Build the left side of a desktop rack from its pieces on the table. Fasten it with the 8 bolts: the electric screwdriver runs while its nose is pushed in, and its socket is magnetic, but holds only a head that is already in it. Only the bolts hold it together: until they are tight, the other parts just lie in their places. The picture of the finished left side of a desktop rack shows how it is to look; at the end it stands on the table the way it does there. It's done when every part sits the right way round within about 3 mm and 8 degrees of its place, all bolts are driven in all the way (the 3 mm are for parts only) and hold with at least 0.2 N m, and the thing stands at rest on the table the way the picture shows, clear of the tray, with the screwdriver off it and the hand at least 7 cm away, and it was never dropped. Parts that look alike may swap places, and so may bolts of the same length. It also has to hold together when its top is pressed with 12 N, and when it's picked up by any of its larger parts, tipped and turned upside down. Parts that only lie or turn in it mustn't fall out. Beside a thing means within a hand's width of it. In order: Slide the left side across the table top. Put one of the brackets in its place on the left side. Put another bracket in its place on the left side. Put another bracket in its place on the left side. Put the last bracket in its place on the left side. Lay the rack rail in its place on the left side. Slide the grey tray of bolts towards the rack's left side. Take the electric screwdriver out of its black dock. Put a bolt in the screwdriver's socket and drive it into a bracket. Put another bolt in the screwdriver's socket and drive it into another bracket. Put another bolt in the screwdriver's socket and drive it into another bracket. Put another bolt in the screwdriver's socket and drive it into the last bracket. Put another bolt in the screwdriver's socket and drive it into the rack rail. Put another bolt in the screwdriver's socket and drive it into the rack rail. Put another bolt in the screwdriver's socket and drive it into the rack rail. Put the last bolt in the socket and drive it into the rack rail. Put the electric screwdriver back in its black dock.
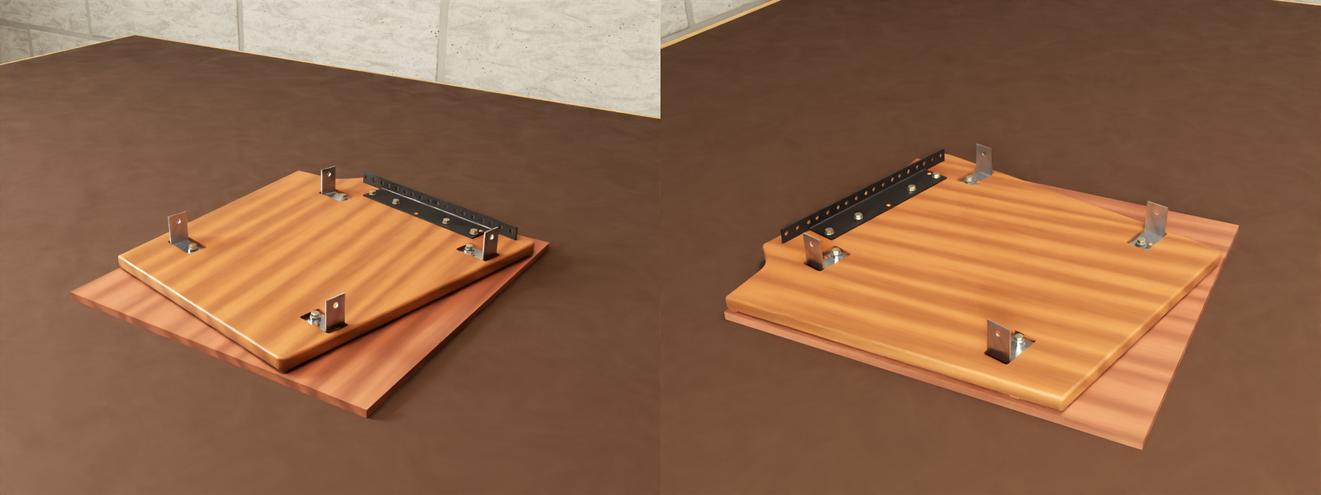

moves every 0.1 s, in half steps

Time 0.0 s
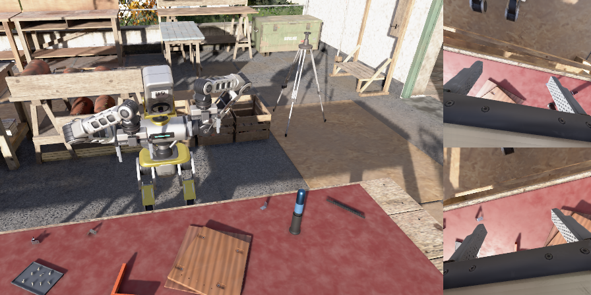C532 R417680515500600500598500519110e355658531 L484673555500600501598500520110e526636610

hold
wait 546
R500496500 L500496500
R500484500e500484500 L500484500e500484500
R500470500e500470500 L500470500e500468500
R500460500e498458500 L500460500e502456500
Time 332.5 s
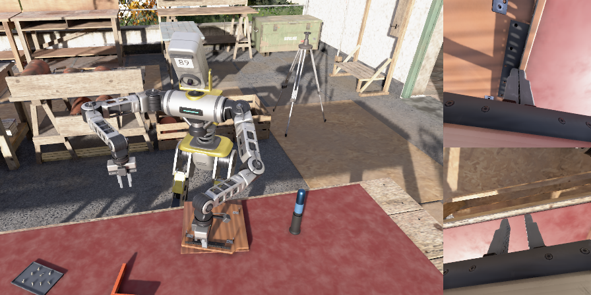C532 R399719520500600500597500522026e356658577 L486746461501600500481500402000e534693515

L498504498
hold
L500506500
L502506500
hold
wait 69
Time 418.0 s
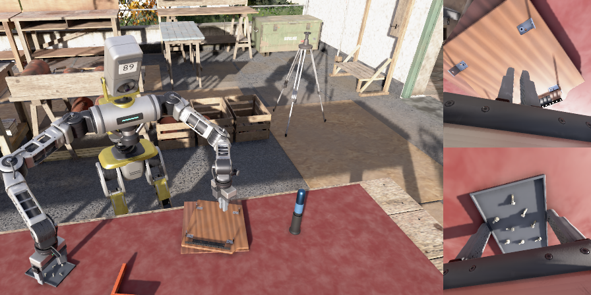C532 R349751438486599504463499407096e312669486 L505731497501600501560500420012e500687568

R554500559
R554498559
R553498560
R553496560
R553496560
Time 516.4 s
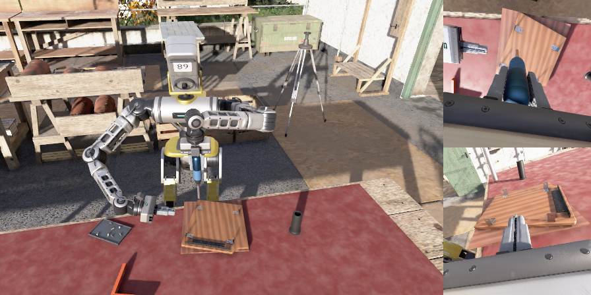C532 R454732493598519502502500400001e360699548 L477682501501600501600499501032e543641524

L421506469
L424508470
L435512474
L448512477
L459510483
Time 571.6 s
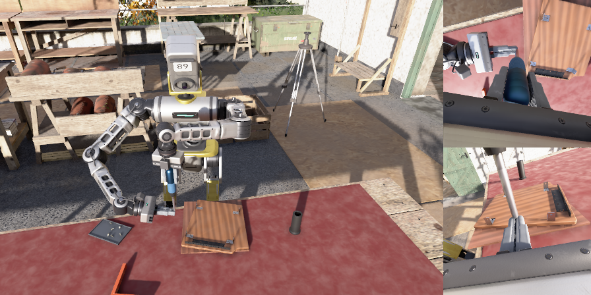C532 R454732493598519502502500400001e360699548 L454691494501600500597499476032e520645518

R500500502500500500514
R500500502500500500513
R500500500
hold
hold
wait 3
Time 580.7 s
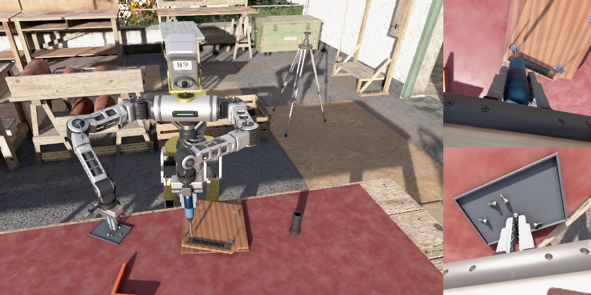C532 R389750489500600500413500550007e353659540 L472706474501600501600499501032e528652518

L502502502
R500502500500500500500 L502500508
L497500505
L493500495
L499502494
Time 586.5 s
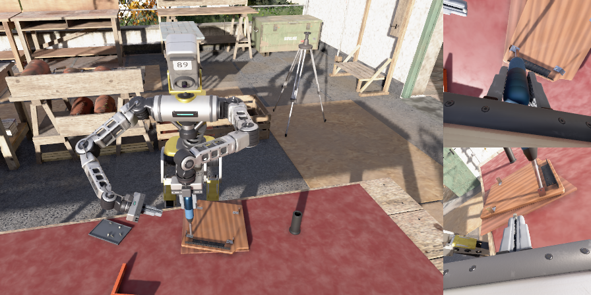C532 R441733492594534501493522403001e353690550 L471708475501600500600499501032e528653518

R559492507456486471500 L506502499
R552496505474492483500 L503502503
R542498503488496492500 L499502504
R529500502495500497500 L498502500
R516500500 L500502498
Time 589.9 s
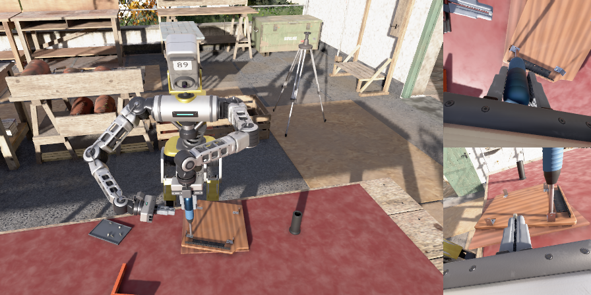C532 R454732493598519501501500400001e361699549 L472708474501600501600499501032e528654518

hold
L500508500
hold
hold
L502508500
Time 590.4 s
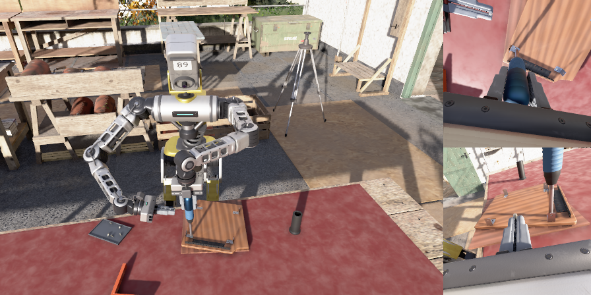C532 R454732493598519501501500400001e361699549 L472709474501600501600499501032e528654518

hold
hold
L500508498
L500510498
hold
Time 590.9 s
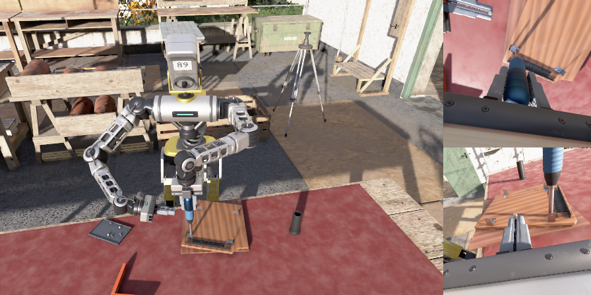C532 R454732493598519501501500400001e361699549 L472709474501600501600499501032e528654518

hold
L500510500
hold
L500510500
L500510500
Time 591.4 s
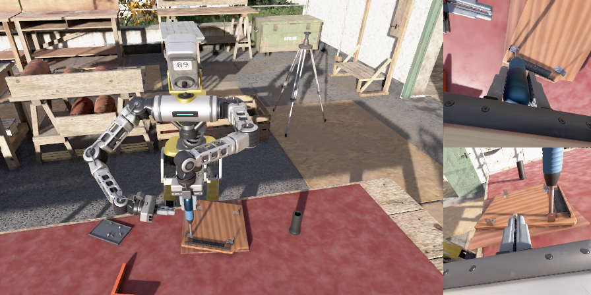C532 R454732493598519501501500400001e361699549 L472709475501600501600499501032e528654518

hold
L500510500
hold
hold
hold
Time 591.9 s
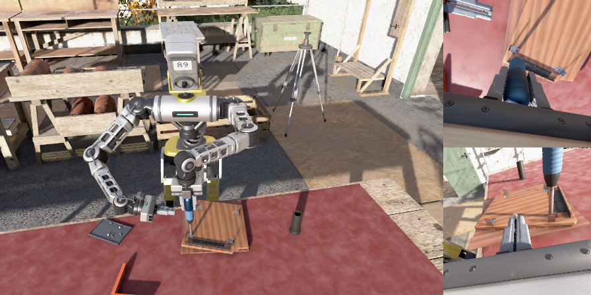C532 R454732493598519501501500400001e361699549 L471709475501600500600499501032e528654518

hold
hold
hold
hold
hold
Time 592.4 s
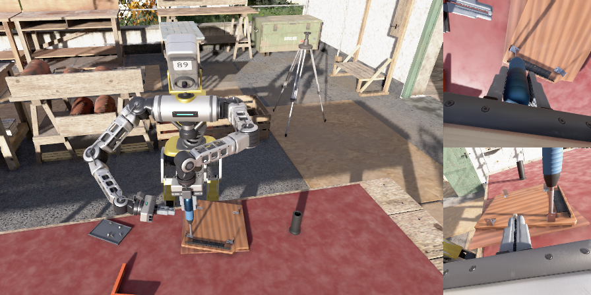C532 R454732493598519501501500400001e361699549 L472709475501600500600499502032e528654518

hold
hold
hold
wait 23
L500504500
L500502500
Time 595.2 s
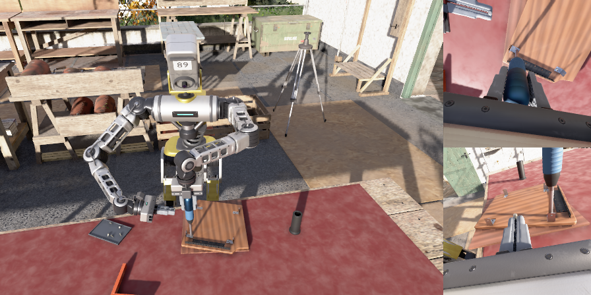C532 R454732493598519501501500400001e361699549 L472709475501600500600499501032e528654518

L500500500
L500498500
L500498498500498500500
L500500498500496500500
L500498500500496500500
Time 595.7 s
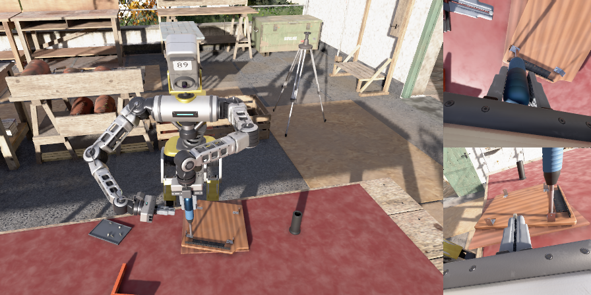C532 R454732493598519501501500400001e361699549 L472709474501600501600499503032e528654518

L500498500500496500500
L500494500
L500492500
L500490500
L500490500
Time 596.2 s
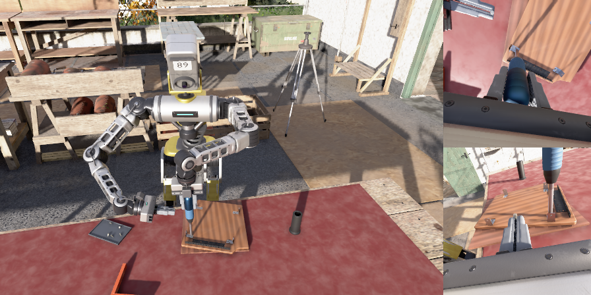C532 R454732493598519501501500400001e361699549 L472708474501600501600499505032e528654518

hold
hold
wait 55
L500490500
L500474500500502500500
L500462500500504500500
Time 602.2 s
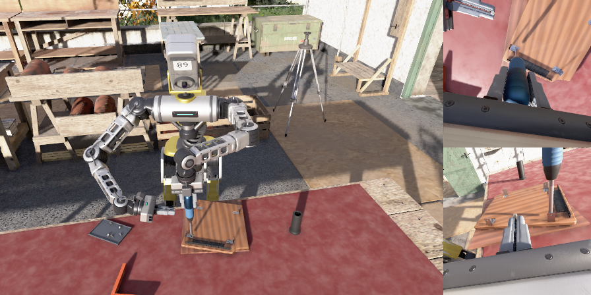C532 R454732493598519501501500400001e361699549 L472705474501600501600499504032e528652518

L500460500500506500500
L498464502
L492470508
L482470519
L468458532
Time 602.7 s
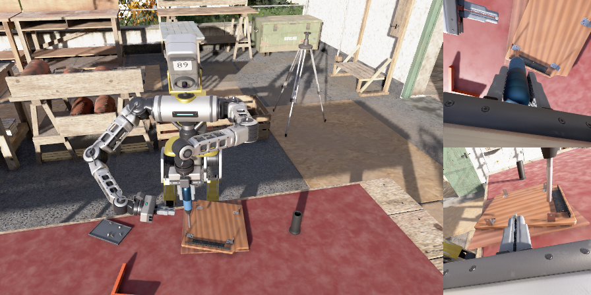C532 R454732493598519501501500400001e361699549 L470696476501600501600499502032e527648518

L458448542
L451448548
L451460548
L459480544
L467496536
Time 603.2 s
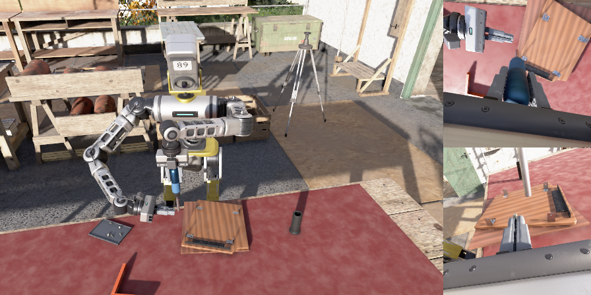C532 R454732493598519501501500400001e361699549 L458686488501600501600499502032e521642519

L478504521
L488504511
hold
hold
hold
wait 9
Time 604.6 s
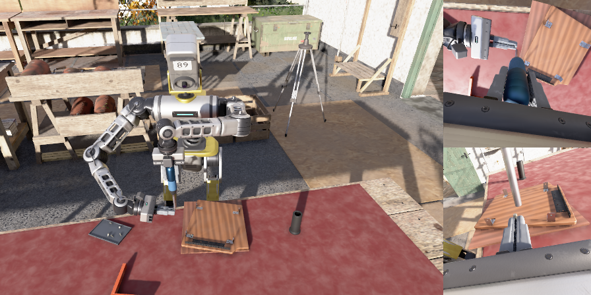C532 R454732493598519501501500400001e361699549 L455687491501600501600499502032e520642519

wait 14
L498500502
L495504507500498500500
L494508512
L496508509500498500500
L499508504
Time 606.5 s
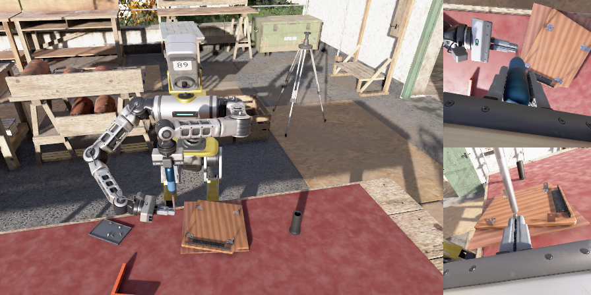C532 R454732493598519501501500400001e361699549 L454689493501600501600499503032e520643519

L498508502
L500506500
hold
hold
L502500502
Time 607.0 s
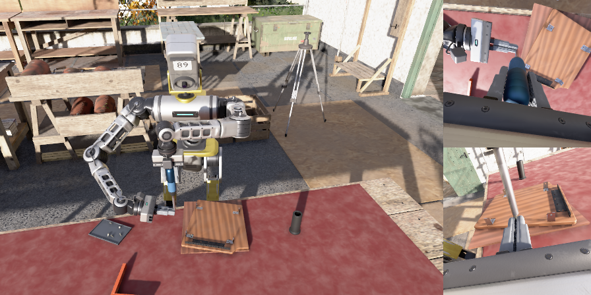C532 R454732493598519501501500400001e361699549 L454690493501600501600499503032e520644518

L501500504
hold
L498500502
L496500501
L496500499
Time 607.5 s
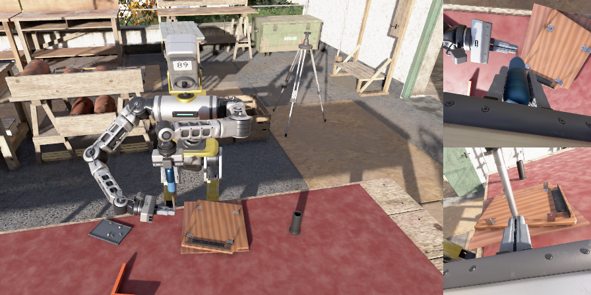C532 R454732493598519501501500400001e361699549 L454690494501600501600499503032e520644518

hold
R500500502 L500498498
L502498498
hold
L504498499
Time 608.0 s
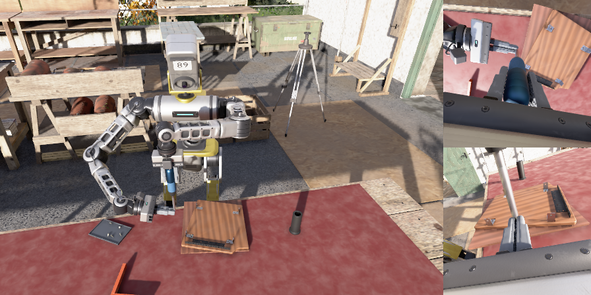C532 R454732493598519501501500400001e360699549 L453690493501600501600499503032e519644518

L502498502
L501498504498502500500
L498498502498510498500
L498498500500522500500
L500498498500536500500
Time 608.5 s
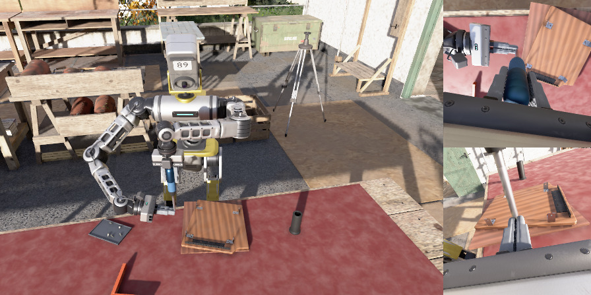C532 R454732493598519501501500400001e360699549 L454690493501600501600499491032e520644518

L500500498500550500500
L500500500498560500500
L500500500498566500500e502498500
L502498500498568500500
L500498500500568500500
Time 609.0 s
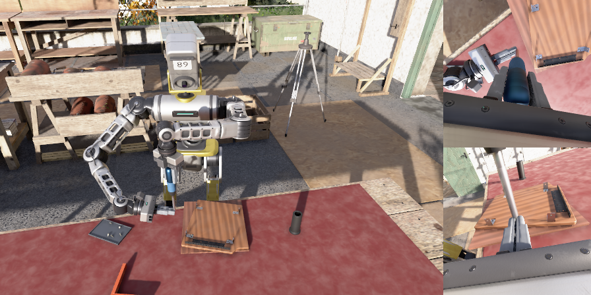C532 R454732493598519501501500400001e361699549 L454690494501600500578499438032e520645518

L500500500500558500500
L500498498500538500500
L500498498498514500500
L500498500498488500500
L500498502498470500500
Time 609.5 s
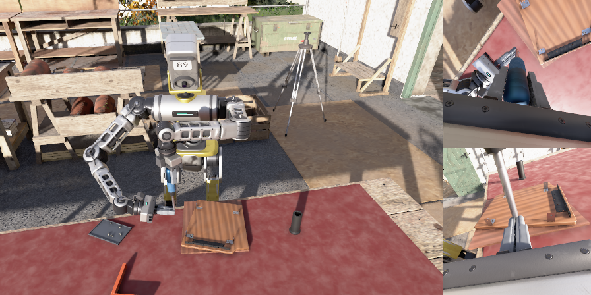C532 R454732493598519501501500400001e361699549 L454690493501600501567500426032e520645518

L500500502498462500500
L500500502500460500500
L498500500500460500500
L496498499500460500500
L498498498500460500500
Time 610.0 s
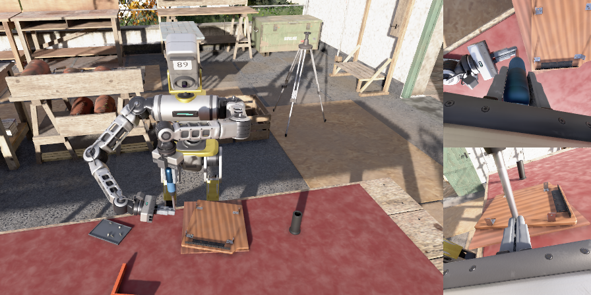C532 R454732493598519501501500400001e361699549 L453690494502600501588499452032e520645518

L500500498498462502500
L502500500498468502500
L502500500498478500500
L500500500500490500500
hold
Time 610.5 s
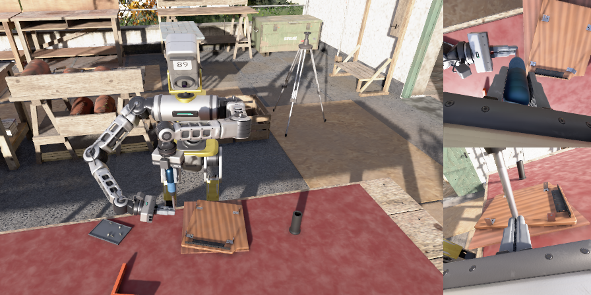C532 R454732493598519501501500400001e361699549 L454690493501600501597499476032e520644518

hold
L500500500498500500500
hold
hold
hold
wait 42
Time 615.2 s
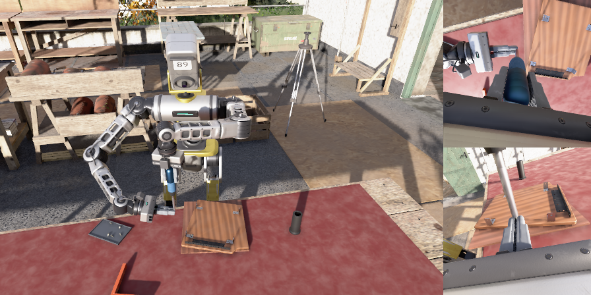C532 R454732493598519501501500400001e361699549 L454690493501600501597499476032e520644518

R500500500500498500514
R500500500500498500512
R498502500500500500500 L500498500
hold
hold
R500500500
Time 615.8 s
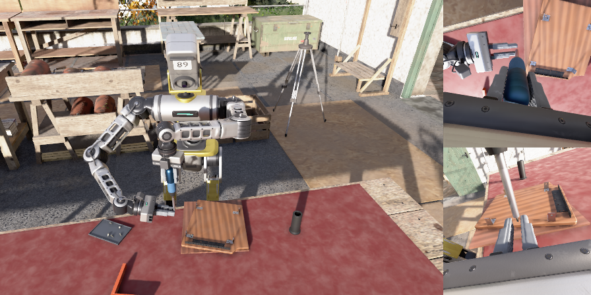C532 R454732493598519502502500400013e361699549 L454691493501600500597499476032e520644518

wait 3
L500496500
L500492502
L500488502
R498500500 L502486502
R490500500 L509488502
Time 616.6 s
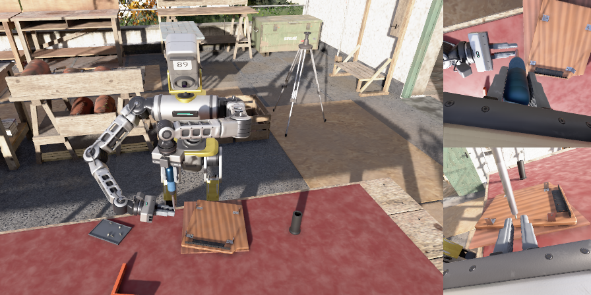C532 R454732493598519502502500400013e361699549 L454689494501600500597499476032e520644518

R479500499502502502500 L524492505500498500500
R469500499511504504500 L547498510500494500500
R460502497526506508496 L569504515500492500500
R453504492545512517500 L586508519502490500500
R452504486563520525500 L593508520502488500500e591504522
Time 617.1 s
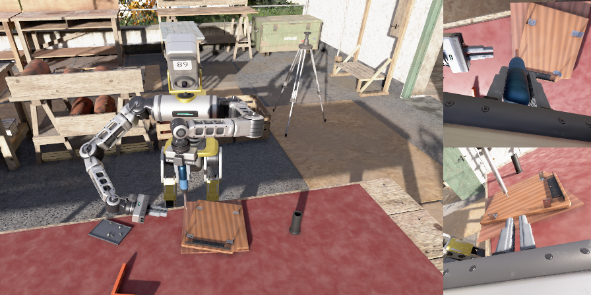C532 R445732492597526501495520402009e356694550 L468689497501600500598499481032e535644520

R456502485576526530500 L597510521500488500500
R456502485583534532500 L597510521500488498500
R456506485586542534500 L597512519502488500500
R456506485584546534500 L595512520502488500500
R454506486579552533500 L597512519502490500500
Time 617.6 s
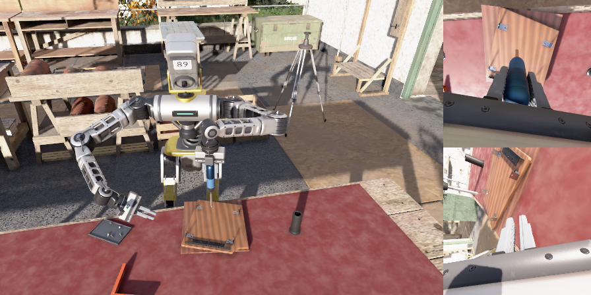C532 R433734488584554500454572449009e351678546 L494693502501600501600500493032e560648531

R454506486575558534500e498436482 L593510520500490498500e573508559
R454506488573562533500 L586512519500490498500
R454504488569566534500 L573518516500490500500
R454504486565570533500 L550530511
R453504484559574534500 L526534504
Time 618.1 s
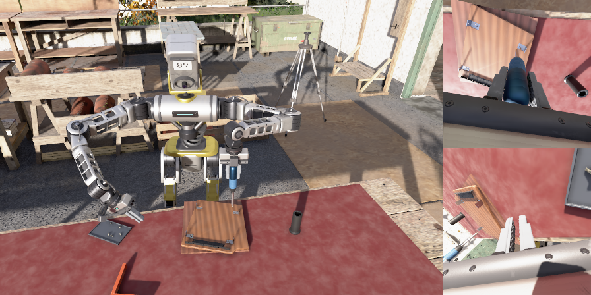C532 R421735485566575500427563526009e352662542 L514697507500600501600500501032e575652545

R451506484555578535500 L508528500
R451506484549582534500 L502518500
R451506484542586533500e516472488 L500506500500498500500
R452506486538588532500e510490491 Le500496498
R450508487534590533500e508498492
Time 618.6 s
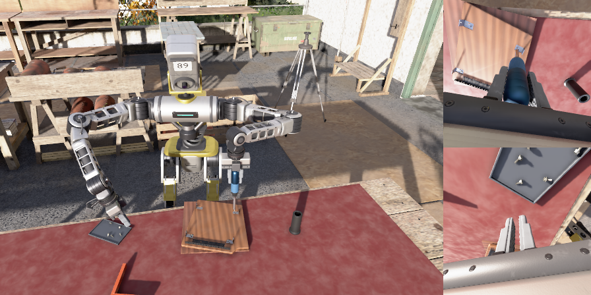C532 R408736481538592499463516591009e356653538 L517703507501600501600499501032e576654546

R451506484526592533500e514498489
R454510486520592532500 Le500500500
R456508485515586531500e523488483
R462514488510574526500
R470530494506558519500e512522489
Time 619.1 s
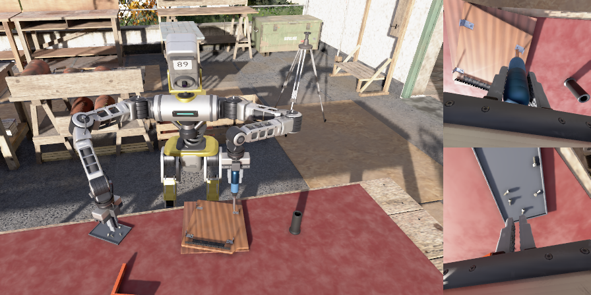C532 R394739477506600500547497588009e361651534 L516703507501600501600499501032e576654546

R482528494501536512500
R491528498499518506500
R498522498
R498514500
R498506500
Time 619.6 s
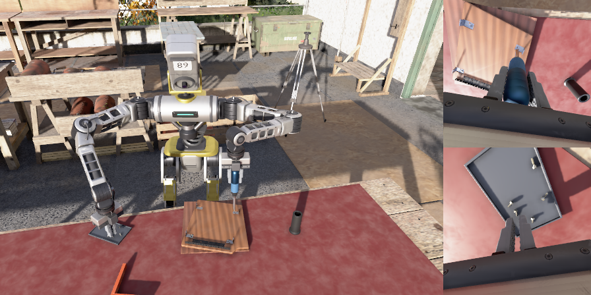C532 R392746476500600500562500579009e363655532 L516703507501600501600499501032e576654546

R500502500
hold
hold
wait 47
R500504500 L498500500
R500510500 L498502502
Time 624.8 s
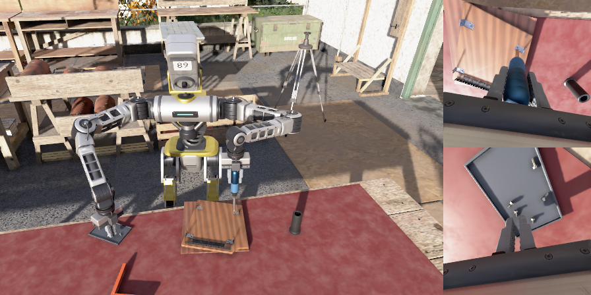C532 R392746476500600500562500579009e363656532 L516703507501600501600499502032e576654546

R500516500 L500506502
R500518502 L503508503e503496503
R500516502 L501508504
R500512500 L501506504
R500508500 L500506502
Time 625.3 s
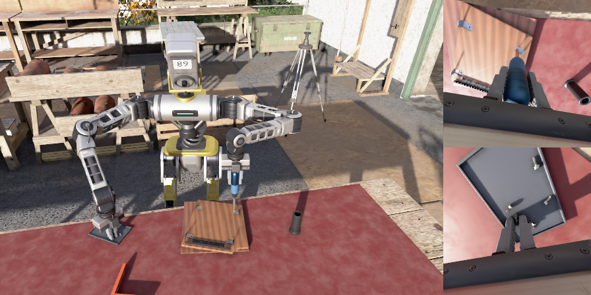C532 R392750476500600500562500579009e364657531 L517705508501600501600499501032e577654546

R500502500500500500491 L501504496
L502502498
L501500506
L497500507
L492500500
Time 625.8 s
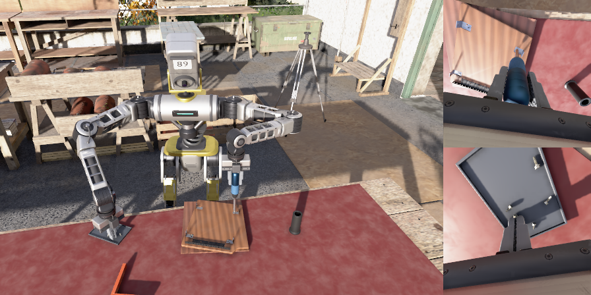C532 R392750476500600500562500579001e364657531 L517706508501600500600499501032e577655547

L495500495
L505498497
L506498501
L499498506
R500496500 L495498503
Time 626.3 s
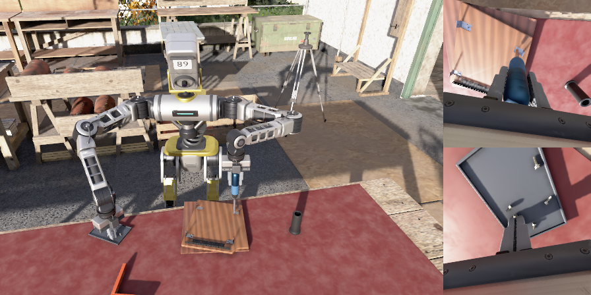C532 R392750476500600500562500579001e364657531 L517706508501600501600499502032e577655547

R500488502 L497498495
R500480500 L503500493
R502478498 L505500503
R502484498
L498498502
